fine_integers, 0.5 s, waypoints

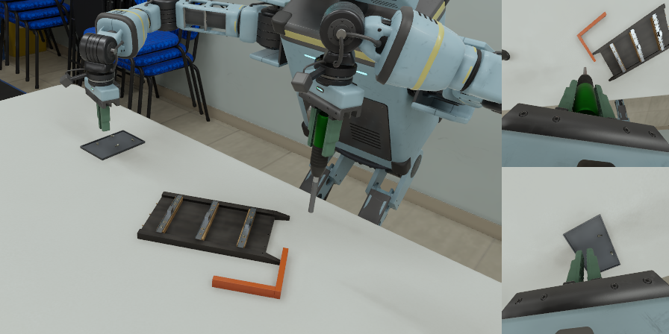R 487 -481 836, 0 0 -100, -24 -97 0, 8. L 507 177 1045, 2 -1 -100, -33 -95 0, 31. Base. Camera 1244 571 1461, -70 -51 -50, -63 77 8
48662,-48143,83640,-31156,3852,32,759,50717,17713,104453,30951,-5202,322,3112,0,0,0

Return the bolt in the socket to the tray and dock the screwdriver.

48636,-48149,83635,-31160,3861,24,880,54589,37977,104079,30983,-5200,329,0,-2,12,5
